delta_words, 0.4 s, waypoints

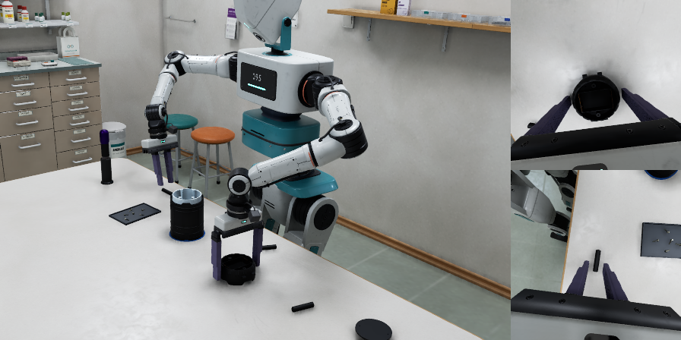R -309 759 1894, 15 98 -16, -73 0 -69, 34. L -22 782 1319, -1 100 -1, -79 -1 -61, 123. Base. Camera 805, 1 35 94, 100 -4 0

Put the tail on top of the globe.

L right 0 close 29 B500500500
